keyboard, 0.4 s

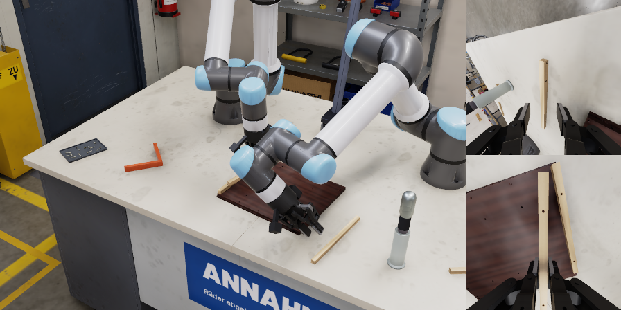R 66 931 1431, 9 98 16, -57 -8 82, 12. L 195 959 1131, 66 74 -11, -60 61 52, 42. Camera 1026, -1 54 84, 100 2 0

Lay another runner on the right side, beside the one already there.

R> d5 f15 s9 k7 q13 j3 x12
